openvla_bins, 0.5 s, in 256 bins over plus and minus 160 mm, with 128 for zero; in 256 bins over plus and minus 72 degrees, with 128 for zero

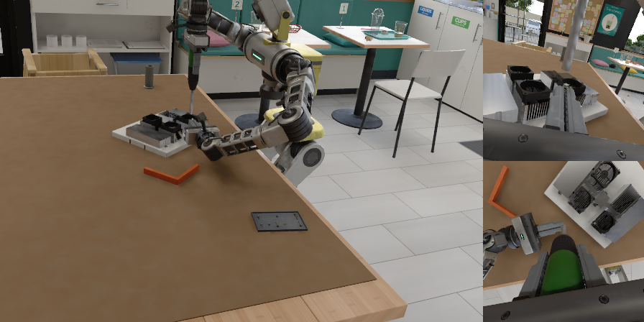R -161 -311 1752, -11 89 44, -38 -45 81, 37. L -171 -132 1831, -39 -45 80, 92 -9 39, 2. Base. Camera 818, 11 -89 -44

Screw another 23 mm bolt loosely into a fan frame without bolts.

129 132 127 128 128 128 0 128 128 128 128 128 128 11 128 128 128
